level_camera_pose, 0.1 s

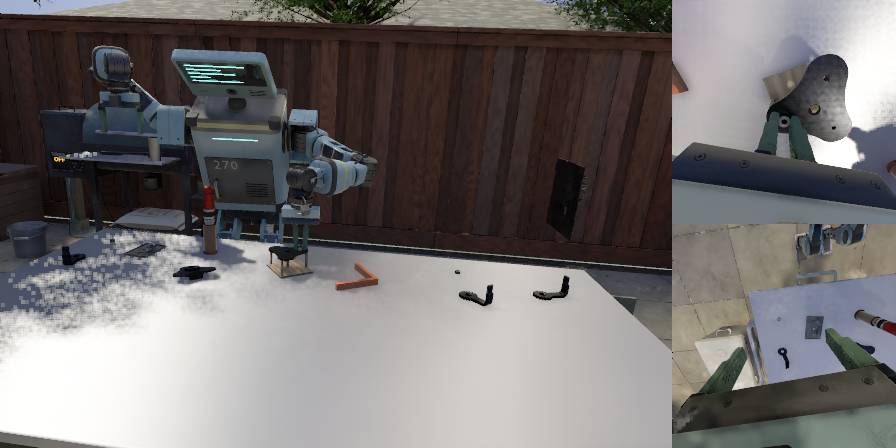R -714 144 1529, 0 100 0, 100 0 -1, 110. L -89 447 1294, 0 100 0, -100 0 2, 16. Base. Camera 522, 1 28 96, 100 -5 0
R322536632500600500600500499110 L478612574500600500400500502016 B500500500

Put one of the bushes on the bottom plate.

L478612574500600500400500502031
